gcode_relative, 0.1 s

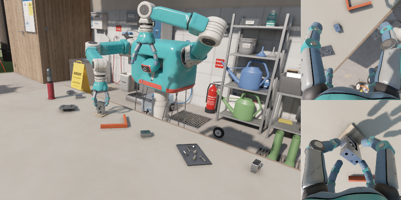R 468 -13 71, -1 0 -100, -29 96 1, 58, tips 0 -35 123, 36 0 123, 0 36 123, -36 0 123. L 390 252 338, 0 0 -100, 0 -100 0, 126, tips 0 73 123, 73 0 123, 0 -73 123, -73 0 123. Base. Camera 1041 986 470, -66 -69 -31, -73 68 6

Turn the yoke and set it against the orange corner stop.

T1 G91 G1 X-0.1 Y0.3 Z-1.2 A0.0 B0.0 C0.0 S49.6
T1 M100 (thumb) 0.0 2.0 0.0
T1 M100 (index) -2.0 0.0 0.0
T1 M100 (middle) 0.0 -2.0 0.0
T1 M100 (ring) 2.0 0.0 0.0
